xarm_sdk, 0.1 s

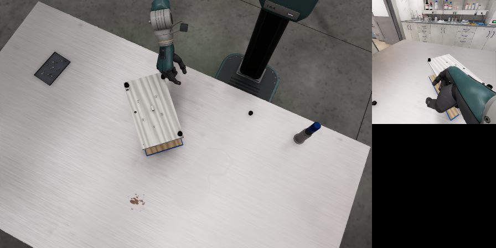R 460 -225 216, 0 58 -81, 100 2 2, 21, tips 15 21 124, 15 72 126, 6 43 74, -10 40 66, -21 39 59. Base. Camera 943 25 1310, -28 -13 -95, -44 90 1
arm.set_servo_cartesian([459.9, -225.0, 215.8, 178.6, -35.5, 92.1])
arm.set_gripper_position(190)
arm.move_thumb(15.0, 21.3, 124.4)
arm.move_index(15.4, 72.1, 125.7)
arm.move_middle(5.9, 43.4, 74.4)
arm.move_ring(-9.8, 40.4, 65.7)
arm.move_little(-20.9, 39.1, 59.5)
base.move(0.0, 0.0, 0.0)

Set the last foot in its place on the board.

arm.set_servo_cartesian([456.1, -176.6, 198.6, 177.8, -32.1, 100.0])
arm.set_gripper_position(188)
arm.move_thumb(15.1, 21.1, 124.4)
arm.move_index(15.4, 72.2, 125.7)
arm.move_middle(5.8, 43.6, 73.8)
arm.move_ring(-9.8, 40.3, 64.9)
arm.move_little(-20.8, 39.1, 59.6)
